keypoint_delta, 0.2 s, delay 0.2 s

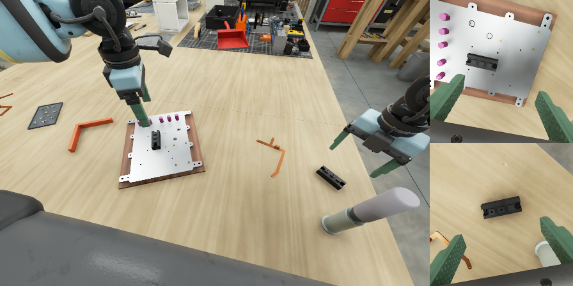R 364 355 226, 0 100 0, 60 0 -80, 95. L -180 275 326, 0 100 0, 23 0 -97, 90. Base. Head 12 52. Camera 477, 0 79 61, 100 0 0

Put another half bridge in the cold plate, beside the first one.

R501552501501499501499499500 L500500500 E499500
